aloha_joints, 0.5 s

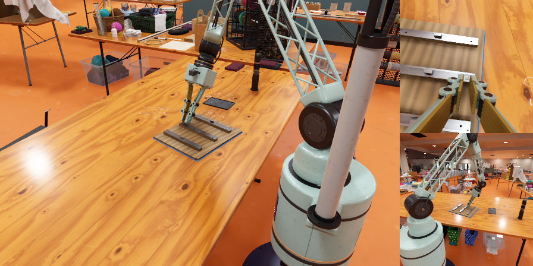R joints 32 39 116 41 43 -142, 645 -202 48, 11 45 -88, 97 -25 -1, 13. Torso joints 5. Base. Camera -7 943 728, 39 -77 -50, -89 -46 1
[0.553, 0.672, 2.030, 0.723, 0.748, -2.484, 0.07, 0.005, 0.000, 0.000, 0.000]

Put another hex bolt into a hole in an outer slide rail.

[0.562, 0.629, 2.015, 0.679, 0.795, -2.434, 0.07, 0.005, 0.000, 0.000, 0.000]
